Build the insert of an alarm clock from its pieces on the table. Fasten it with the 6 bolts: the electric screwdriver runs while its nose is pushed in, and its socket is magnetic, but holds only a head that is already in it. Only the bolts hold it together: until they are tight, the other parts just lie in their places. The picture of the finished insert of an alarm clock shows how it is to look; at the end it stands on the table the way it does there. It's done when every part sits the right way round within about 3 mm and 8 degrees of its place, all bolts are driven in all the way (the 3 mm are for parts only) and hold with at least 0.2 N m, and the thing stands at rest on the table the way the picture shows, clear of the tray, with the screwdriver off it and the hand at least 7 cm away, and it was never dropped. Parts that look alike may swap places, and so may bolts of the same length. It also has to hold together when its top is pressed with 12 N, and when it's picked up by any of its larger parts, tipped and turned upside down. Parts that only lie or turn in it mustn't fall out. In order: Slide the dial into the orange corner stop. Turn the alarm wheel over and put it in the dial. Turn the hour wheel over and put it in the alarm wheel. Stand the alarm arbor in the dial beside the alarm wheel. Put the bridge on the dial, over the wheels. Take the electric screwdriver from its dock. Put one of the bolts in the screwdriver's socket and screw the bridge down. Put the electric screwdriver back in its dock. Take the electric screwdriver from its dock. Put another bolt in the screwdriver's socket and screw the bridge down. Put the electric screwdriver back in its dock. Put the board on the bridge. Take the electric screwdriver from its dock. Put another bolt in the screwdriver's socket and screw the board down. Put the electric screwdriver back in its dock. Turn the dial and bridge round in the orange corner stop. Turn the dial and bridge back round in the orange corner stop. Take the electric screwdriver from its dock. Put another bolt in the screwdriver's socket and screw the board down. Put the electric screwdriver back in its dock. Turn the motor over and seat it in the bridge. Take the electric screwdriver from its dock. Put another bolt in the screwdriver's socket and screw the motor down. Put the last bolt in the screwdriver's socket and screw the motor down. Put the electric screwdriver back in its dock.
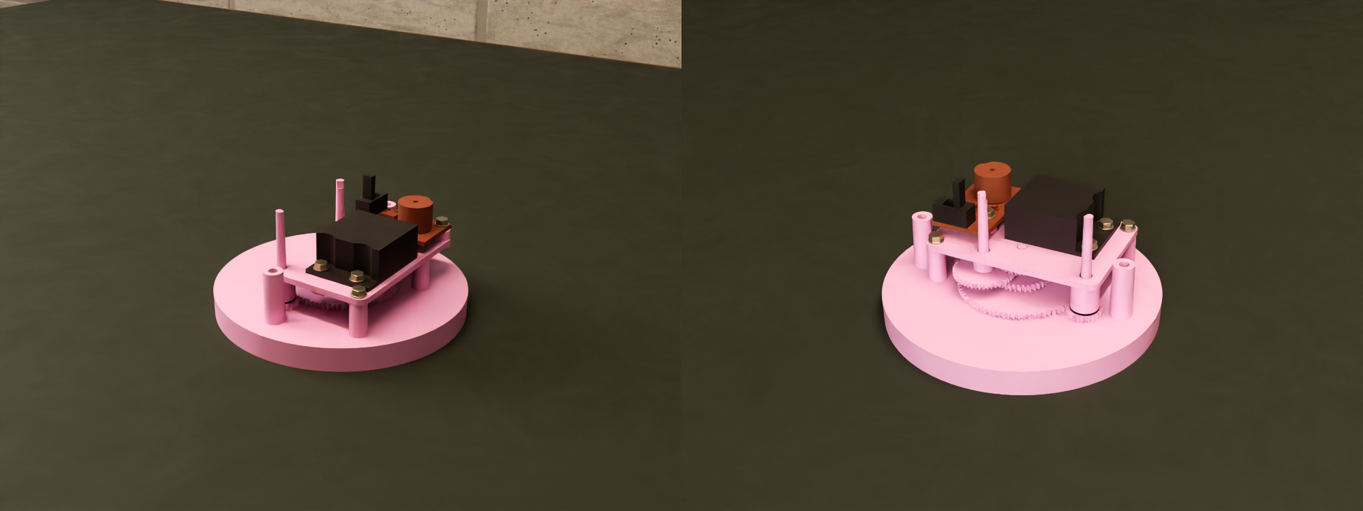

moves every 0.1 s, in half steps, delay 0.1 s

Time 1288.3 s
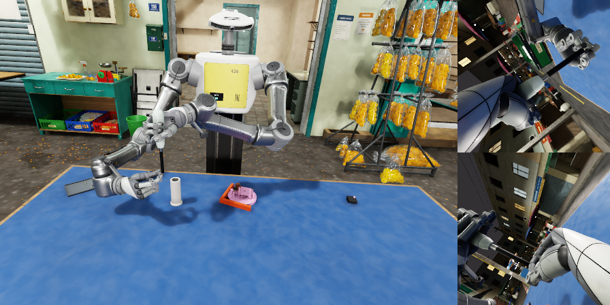C526 R448610433590473534535498406000t519545622i520556623m507549568r489547560e405617527 L446570418487512402598485486000t518453633i518440634m507457581r490461577e553590492

Rt499507497 Lt500497499
Rt499505497 Lt500497499
Rt499502499i500499500 Lt500497499
Rt500499500i500501500 Lt500497499
Lt500497499
Rt500499500 Lt500497499
Rt500498500i500502500 Lt500497499
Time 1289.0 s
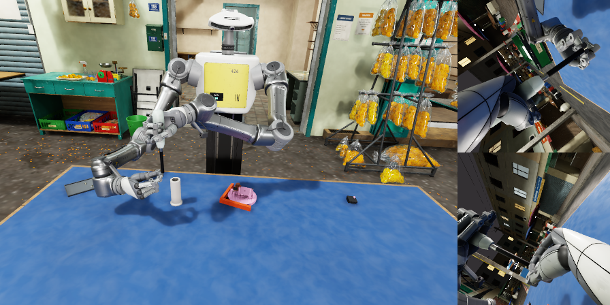C526 R448609433590473534535498406000t519544622i520557623m507549568r489547560e405617527 L446570418487512402598485486000t518453633i518440634m507457581r490461577e553590492

Rt499497500i499503500 Lt500497499
Rt499496500i499504500m500498504r500498505 Lt500497499
Ri499504501m500499504r500497507 Lt500497499
Rm500500506r500497507 Lt500497499
Rt500498500i500502500m500500504r500499506 Lt500497499
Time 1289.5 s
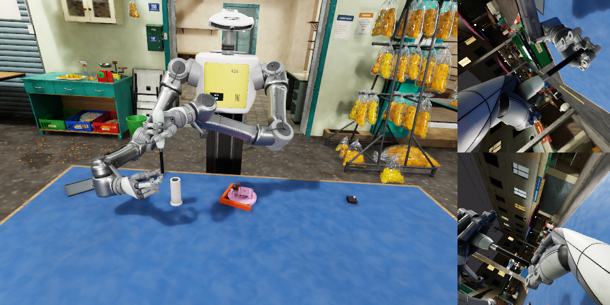C526 R448609433590473534535498406000t518540622i519562623m507548571r489544566e405617527 L446570418487512402598485486000t518453633i518440634m507457581r490461577e553590492

Rt500497500i500503500m500497505 Lt500497499
R502500501m500498505r500500503 Lt500497499
Rm500500505 Lt500497499
Rm500501502 Lt500497499
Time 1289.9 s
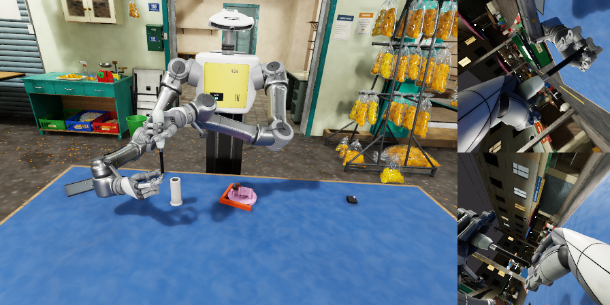C526 R448610433590472534535498406002t517537622i519565624m507546578r489544571e405617527 L446570418487512402598485486000t518453633i518440634m507457581r490461577e553590492

Rm500501502 Lt500497499
Lt500497499
Lt500497499
Lt500497499
Lt500497499
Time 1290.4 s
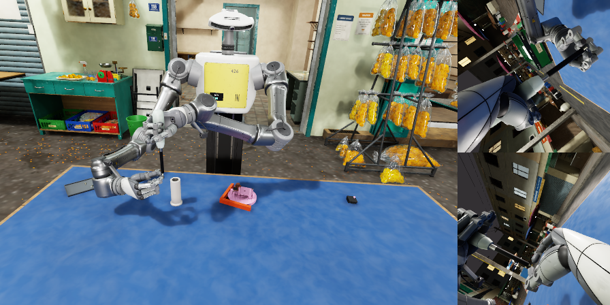C526 R448610433590473534535498406003t517537622i519565624m507547580r489544571e405617527 L446570418487512402598485486000t518453633i518440634m507457581r490461577e553590492

Lt500497499
Lt500497499
Lt500497499
Lt500497499
Lt500497499
Lt500497499
Lt500497499
Lt500497499
Lt500497499
Lt500497499
Lt500497499
Lt500497499
Lt500497499
Lt500497499
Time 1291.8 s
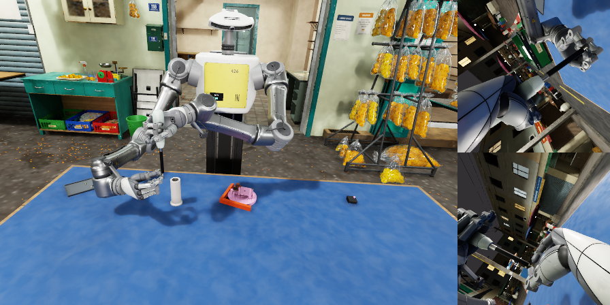C526 R448610433590473534535498406003t517537622i519565624m507547580r489544571e405617527 L446570418487512402598485486000t518453633i518440634m507457581r490461577e553590492

Lt500497499
Lt500497499
Lt500497499
Lt500497499
Lt500497499
Lt500497499
Lt500497499
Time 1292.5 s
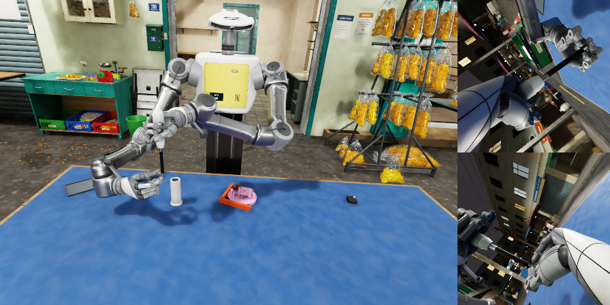C526 R448610433590473534535498406003t517537622i519565624m507547580r489544571e405617527 L446570418487512402598485486000t518453633i518440634m507457581r490461577e553590492

Lt500497499
Lt500497499
Lt500497499
Lt500497499
Lt500497499
Lt500497499
Lt500497499
Lt500497499
Lt500497499
Lt500497499
Lt500497499
Lt500497499
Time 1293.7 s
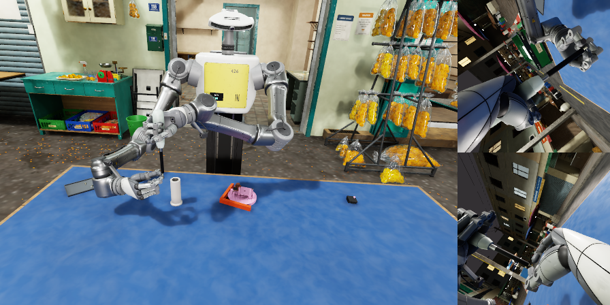C526 R448610433590473534535498406003t517537622i519565624m507547580r489544571e405617527 L446570418487512402598485486000t518453633i518440634m507457581r490461577e553590492

Lt500497499
Lt500497499
Lt500497499
Lt500497499
Lt500497499
Lt500497499
Lt500497499
Lt500497499
Lt500497499
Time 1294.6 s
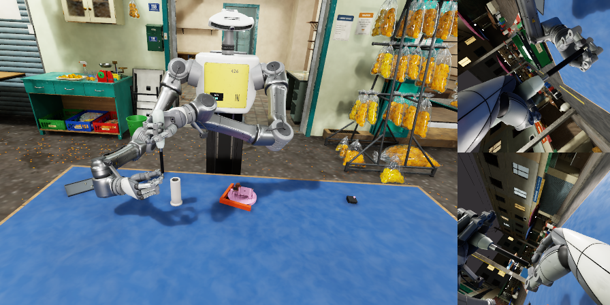C526 R448610433590473534535498406003t517537622i519565624m507547580r489544571e405617527 L446570418487512402598485486000t518453633i518440634m507457581r490461577e553590492

Lt500497499
Lt500497499
Lt500497499
Lt500497499
Lt500497499
Lt500497499
Lt500497499
Lt500497499
Lt500497499
Lt500497499
Lt500497499
Lt500497499
Lt500497499
Rt499497500i499502500 Lt500497499
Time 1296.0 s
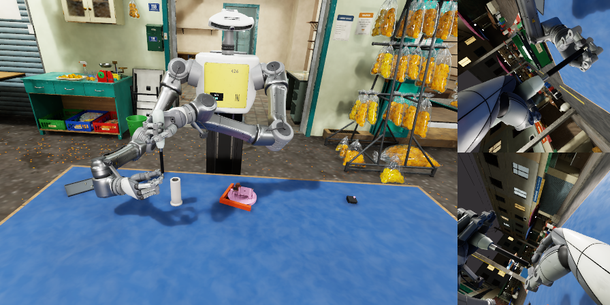C526 R448610433590473534535498406003t517537622i519565624m507547580r489544571e405617527 L446570418487512402598485486000t518453633i518440634m507457581r490461577e553590492

Rt499494500i499506500 Lt500497499
R502498504 Lt500497499
Lt500497499
Lt500497499
